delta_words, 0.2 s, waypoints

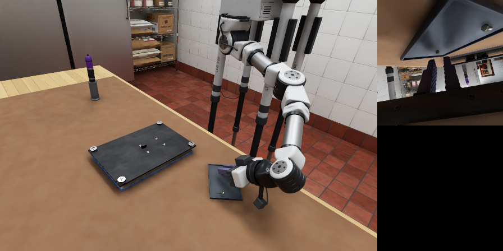R 143 497 547, -52 55 66, -79 0 -61, 14. Base. Camera 529, 3 52 85, 100 -6 0

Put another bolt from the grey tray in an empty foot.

R down 2 B500500500
